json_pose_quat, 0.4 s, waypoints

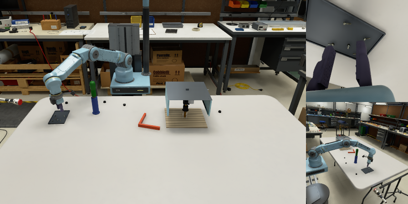R 642 -341 70, -6 6 -100, 74 68 0, 34. Base. Camera 1882 163 811, -87 4 -49, 4 100 1
{"arm": {"position": [0.642, -0.341, 0.070], "rotation": [0.041, -0.401, -0.915, -0.017], "gripper": 0.034}, "base": [0.000, 0.000, 0.000]}

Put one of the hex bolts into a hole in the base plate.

{"arm": {"position": [0.653, -0.371, 0.043], "rotation": [0.002, -0.580, -0.815, -0.002], "gripper": 0.026}}
